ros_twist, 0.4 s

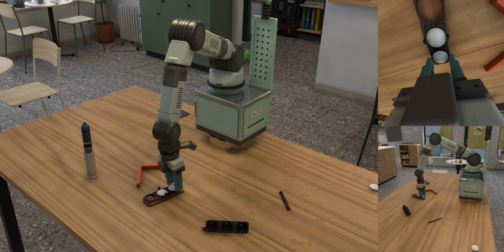R 441 93 34, -11 2 -99, -17 -99 0, 41. Camera 1294 986 883, -65 -62 -45, -69 73 -1

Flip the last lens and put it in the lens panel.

twist: {linear: {x: -0.013, y: 0.043, z: 0.055}, angular: {x: 0.01, y: 0.05, z: 0.00}}
gripper: {position: 0.041}
